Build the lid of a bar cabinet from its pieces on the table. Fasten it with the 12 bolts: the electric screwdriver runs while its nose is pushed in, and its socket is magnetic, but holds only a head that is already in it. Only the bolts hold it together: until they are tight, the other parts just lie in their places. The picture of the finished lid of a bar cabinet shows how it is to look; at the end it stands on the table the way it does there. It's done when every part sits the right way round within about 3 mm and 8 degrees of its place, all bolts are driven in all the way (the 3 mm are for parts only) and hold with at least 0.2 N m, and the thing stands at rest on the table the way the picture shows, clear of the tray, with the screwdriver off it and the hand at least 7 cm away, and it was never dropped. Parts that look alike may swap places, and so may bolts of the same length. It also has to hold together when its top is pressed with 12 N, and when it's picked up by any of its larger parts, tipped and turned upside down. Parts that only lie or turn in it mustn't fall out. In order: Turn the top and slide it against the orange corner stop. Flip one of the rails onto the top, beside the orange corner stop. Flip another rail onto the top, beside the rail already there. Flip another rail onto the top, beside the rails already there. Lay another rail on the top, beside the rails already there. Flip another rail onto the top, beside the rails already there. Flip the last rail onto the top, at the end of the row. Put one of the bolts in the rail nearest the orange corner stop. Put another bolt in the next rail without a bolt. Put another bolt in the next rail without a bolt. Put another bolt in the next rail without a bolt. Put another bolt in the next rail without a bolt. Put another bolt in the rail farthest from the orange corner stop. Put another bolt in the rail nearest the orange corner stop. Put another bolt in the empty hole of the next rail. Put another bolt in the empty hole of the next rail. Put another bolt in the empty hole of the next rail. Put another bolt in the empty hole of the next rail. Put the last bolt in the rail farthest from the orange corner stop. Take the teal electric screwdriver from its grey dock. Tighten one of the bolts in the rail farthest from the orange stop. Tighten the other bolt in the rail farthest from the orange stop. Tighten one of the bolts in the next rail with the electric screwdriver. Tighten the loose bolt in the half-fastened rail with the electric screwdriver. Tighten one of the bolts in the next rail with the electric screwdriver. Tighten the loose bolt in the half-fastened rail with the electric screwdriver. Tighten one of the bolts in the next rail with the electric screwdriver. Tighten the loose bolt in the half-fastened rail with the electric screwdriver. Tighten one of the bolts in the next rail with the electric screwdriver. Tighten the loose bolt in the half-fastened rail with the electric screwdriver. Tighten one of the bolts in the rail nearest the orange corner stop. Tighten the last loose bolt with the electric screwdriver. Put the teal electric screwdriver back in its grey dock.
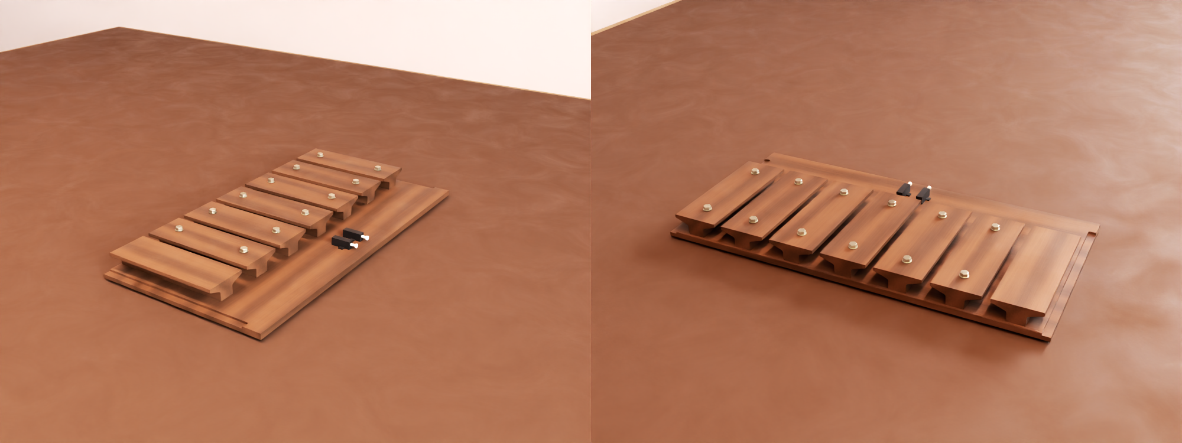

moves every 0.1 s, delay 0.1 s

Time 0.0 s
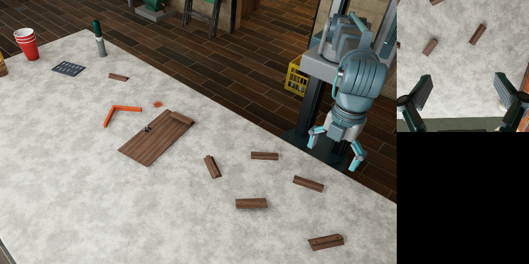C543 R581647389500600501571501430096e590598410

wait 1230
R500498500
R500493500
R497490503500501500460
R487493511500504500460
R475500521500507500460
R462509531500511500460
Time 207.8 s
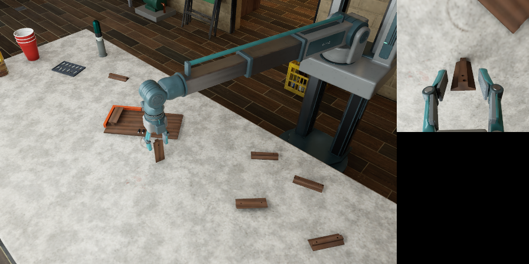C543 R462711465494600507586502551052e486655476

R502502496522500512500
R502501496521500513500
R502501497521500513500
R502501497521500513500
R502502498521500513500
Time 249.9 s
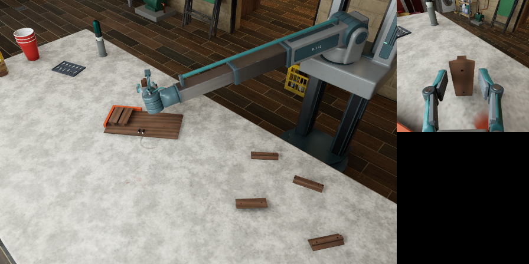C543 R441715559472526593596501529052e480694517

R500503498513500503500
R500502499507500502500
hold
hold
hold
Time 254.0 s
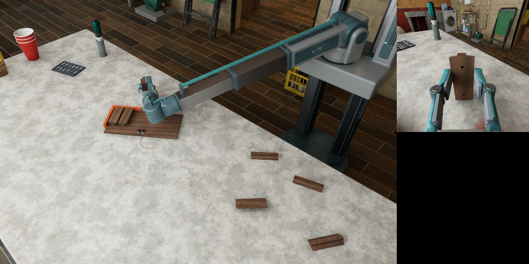C543 R441713559471511595596501529036e480703514

R498477488482499502500
R497483486479499502500
R497489484477499502500
R496493483477500502500
R497495483477500502500
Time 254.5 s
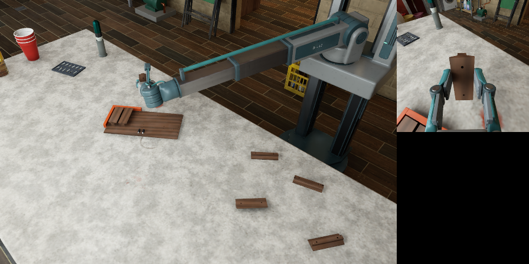C543 R440706554470535589595511528036e480685513

R496496484477500502500
R497498485476500501500
R497500484476500501500
R497502484476501501500
R496502483476501501500
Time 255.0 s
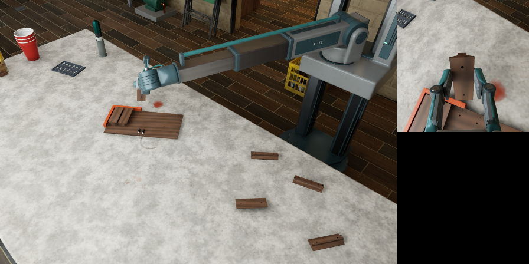C543 R439704547469562572595522522036e480670515

R496503483476502501500
R496504483476502501500
R497505483477502501500
R497506483477502500500
R497506483477502500500
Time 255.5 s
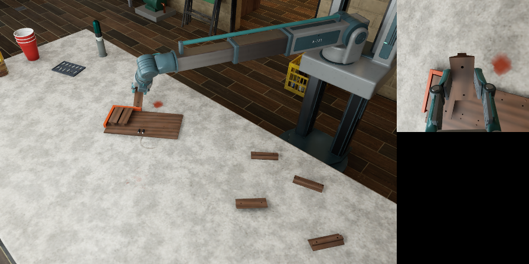C543 R437706540469582548595529510036e478661521

R496507483476502499500
R496509484476502499500
R497511483476502499500
R497513483477503499500
R498515483477503499500
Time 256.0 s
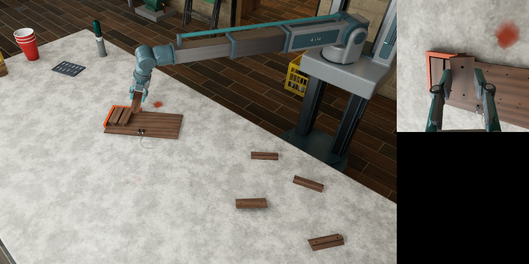C543 R436710533472594518595530497036e476657529

R498521485478503498500
R499527486481502498500
R499529491487501499500
R499526495
R500517498497500500500
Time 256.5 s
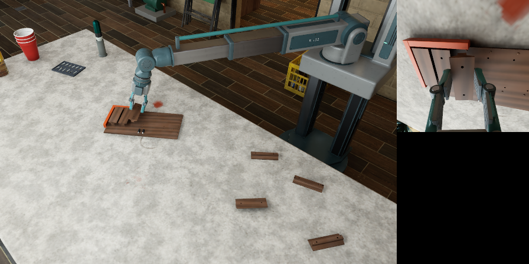C543 R435720528474596494596525486036e474664537

R500508499
hold
hold
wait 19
R499501500501500500500
R499502501
